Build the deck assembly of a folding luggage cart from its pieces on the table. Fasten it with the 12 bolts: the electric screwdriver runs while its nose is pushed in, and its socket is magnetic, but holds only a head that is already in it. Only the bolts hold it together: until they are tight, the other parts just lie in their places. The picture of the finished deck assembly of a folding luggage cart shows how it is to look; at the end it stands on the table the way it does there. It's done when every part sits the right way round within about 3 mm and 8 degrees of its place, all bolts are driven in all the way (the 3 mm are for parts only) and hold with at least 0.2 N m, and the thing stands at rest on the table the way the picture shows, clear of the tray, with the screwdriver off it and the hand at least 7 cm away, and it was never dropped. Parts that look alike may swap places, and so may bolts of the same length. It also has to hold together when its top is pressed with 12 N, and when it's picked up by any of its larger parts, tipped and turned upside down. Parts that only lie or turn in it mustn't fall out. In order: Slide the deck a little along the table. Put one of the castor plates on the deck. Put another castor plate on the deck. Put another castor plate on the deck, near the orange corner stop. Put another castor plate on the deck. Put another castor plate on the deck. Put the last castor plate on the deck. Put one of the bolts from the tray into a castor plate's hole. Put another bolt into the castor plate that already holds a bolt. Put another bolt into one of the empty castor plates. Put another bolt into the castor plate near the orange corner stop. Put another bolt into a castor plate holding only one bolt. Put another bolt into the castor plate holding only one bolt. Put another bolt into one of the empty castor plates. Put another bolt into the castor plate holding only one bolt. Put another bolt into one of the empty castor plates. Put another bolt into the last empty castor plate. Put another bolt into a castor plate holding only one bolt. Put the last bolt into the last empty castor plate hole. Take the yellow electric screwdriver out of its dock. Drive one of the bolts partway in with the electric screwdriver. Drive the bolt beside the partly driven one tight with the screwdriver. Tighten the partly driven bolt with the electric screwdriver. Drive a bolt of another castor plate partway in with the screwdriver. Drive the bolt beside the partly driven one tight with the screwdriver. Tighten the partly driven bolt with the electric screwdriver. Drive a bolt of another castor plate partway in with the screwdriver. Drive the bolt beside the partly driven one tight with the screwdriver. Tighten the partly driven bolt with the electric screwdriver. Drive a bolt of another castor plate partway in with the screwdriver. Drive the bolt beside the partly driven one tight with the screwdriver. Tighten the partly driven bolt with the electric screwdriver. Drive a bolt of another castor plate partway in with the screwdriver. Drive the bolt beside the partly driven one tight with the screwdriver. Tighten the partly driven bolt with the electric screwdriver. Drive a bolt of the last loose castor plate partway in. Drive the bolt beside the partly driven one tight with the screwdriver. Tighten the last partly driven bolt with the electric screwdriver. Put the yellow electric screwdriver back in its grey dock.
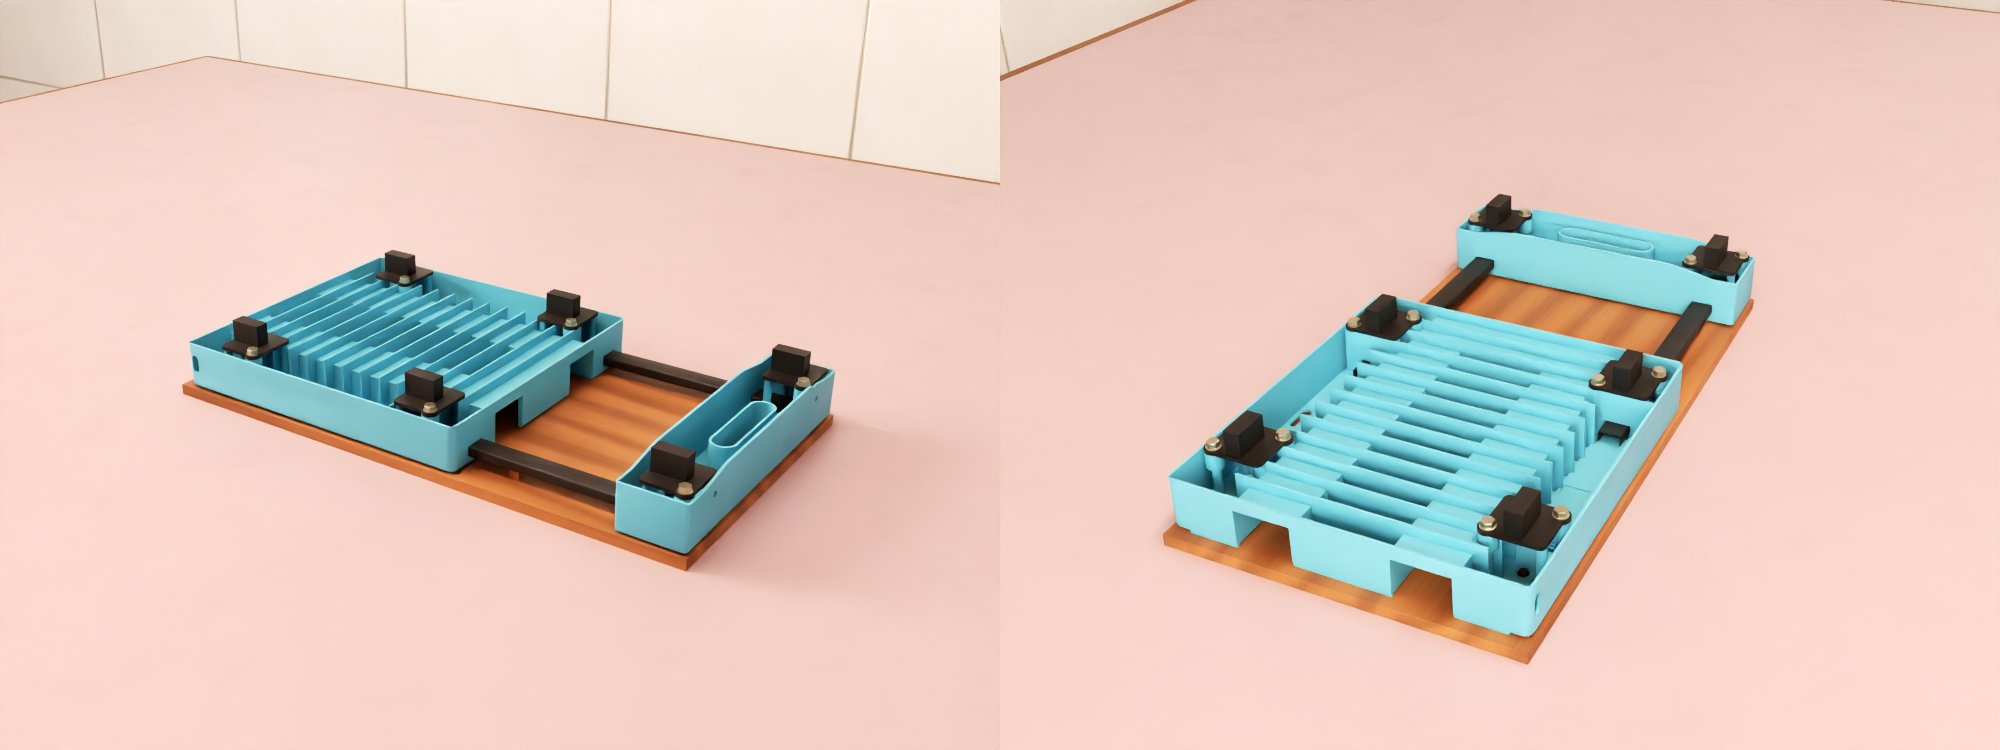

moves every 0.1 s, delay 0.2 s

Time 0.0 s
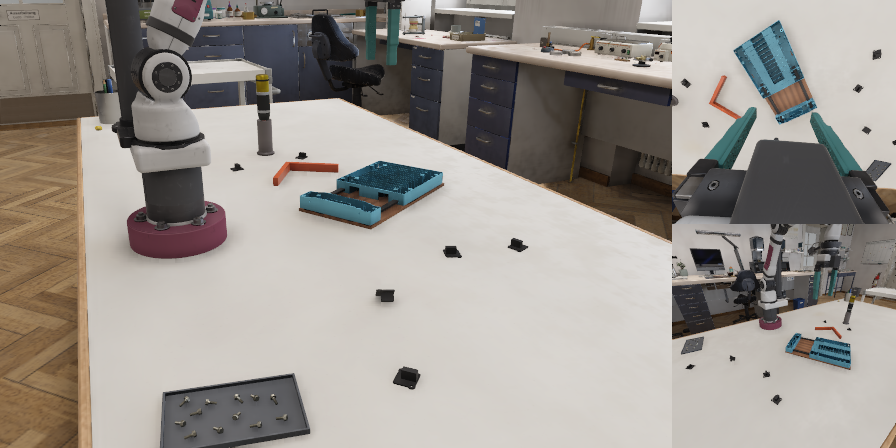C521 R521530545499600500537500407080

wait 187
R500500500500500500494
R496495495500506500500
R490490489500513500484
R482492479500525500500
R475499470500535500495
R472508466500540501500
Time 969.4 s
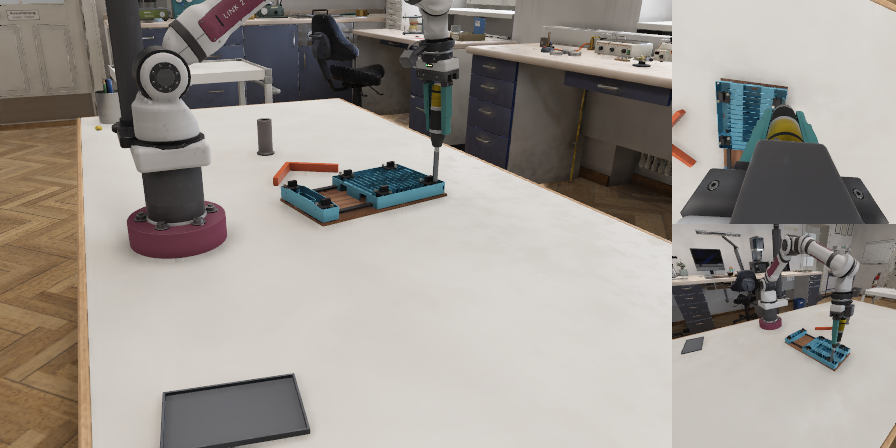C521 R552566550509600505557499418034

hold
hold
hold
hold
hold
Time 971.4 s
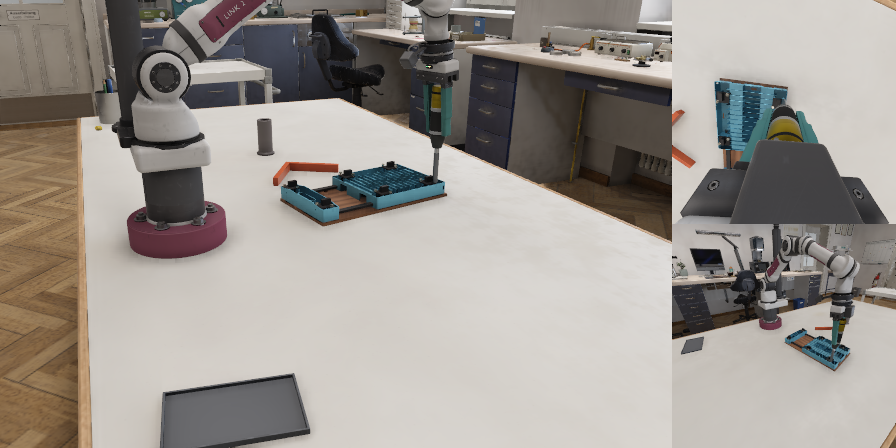C521 R552566550508600504557499418034

hold
hold
R500504500
hold
hold
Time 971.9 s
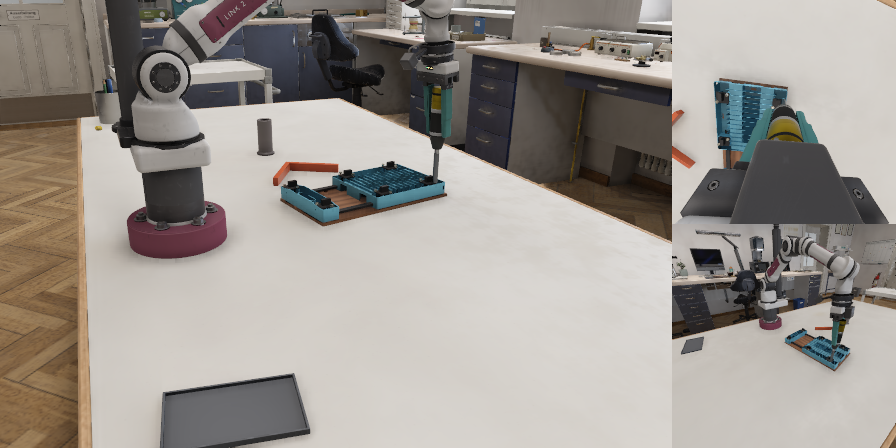C521 R553567550508600504557499418034

hold
hold
R501503499501500501500
R502503497503500502500
R503502495504500503500
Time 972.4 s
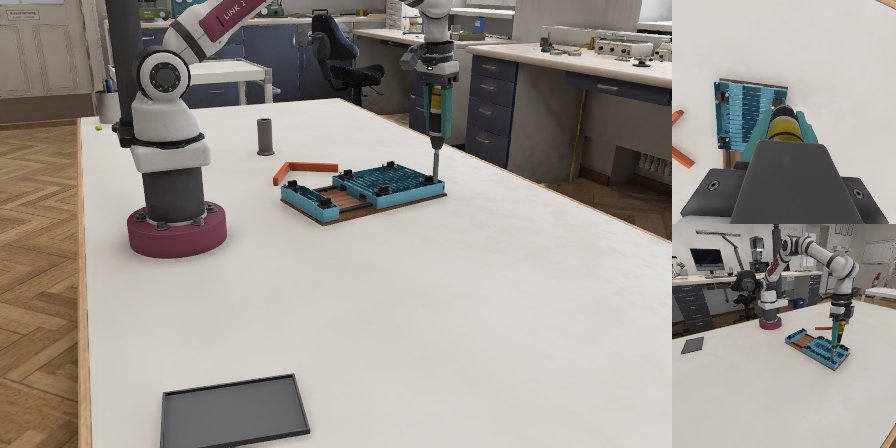C521 R552567550509600505557499418034

R504502494505500503500
R504502493505500503500
R505502492506501504500
R506503492505501504500
R506503492505500504500
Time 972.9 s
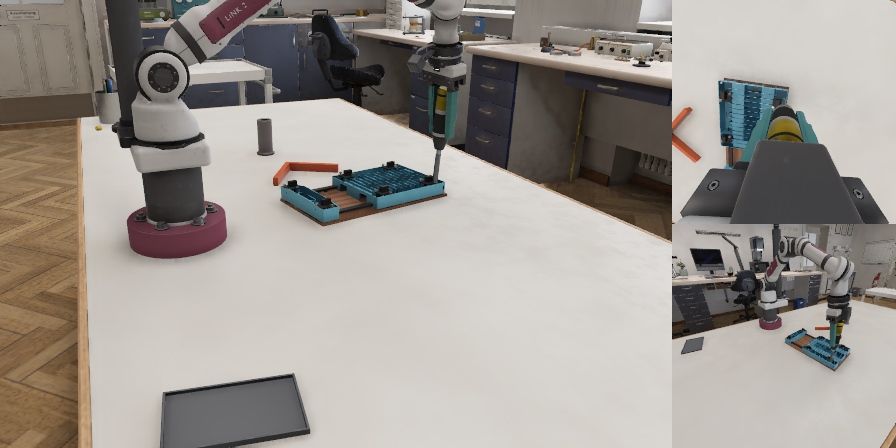C521 R554567548503599514557509419034

R505503492505500504500
R505503492505500503500
R505503492505500503500
R505504492505500503500
R505504492504500503500
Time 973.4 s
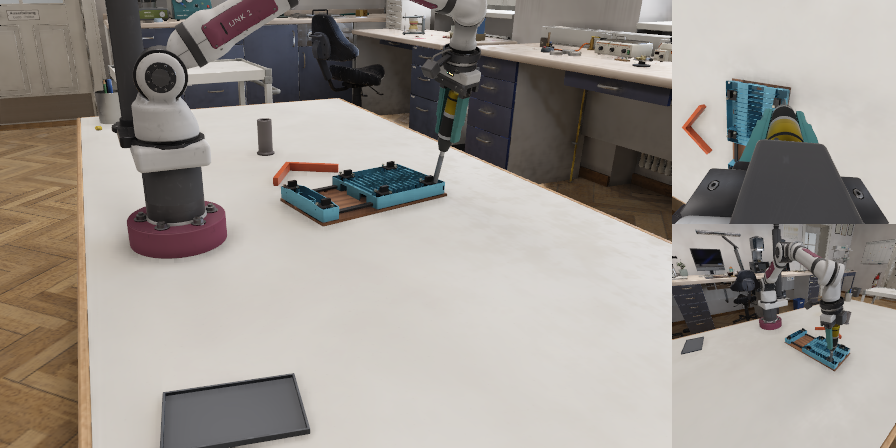C521 R556567545495596526556525421034

R506504492504500503500
R505505493503500503500
R505505493503501503500
R505504493503500503500
R504504493503500502500
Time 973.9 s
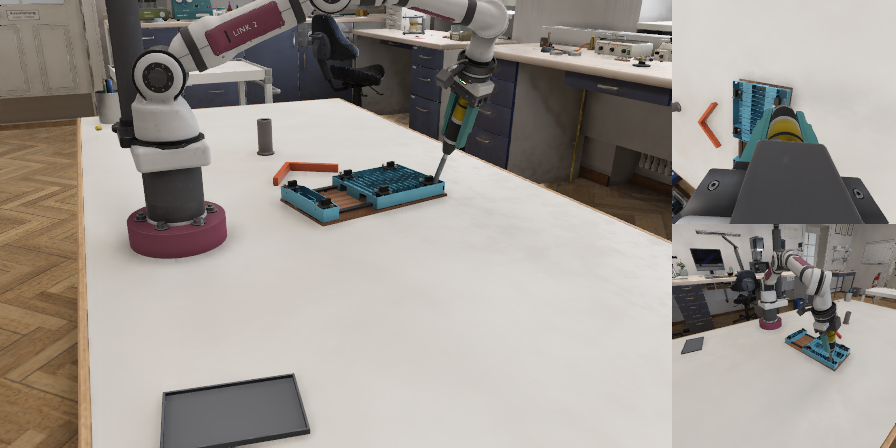C521 R558568541487591538553539425034

R503503495501500501500
R503501497499500501500
R502499499
R500497501499500500500
R498492503498500499500
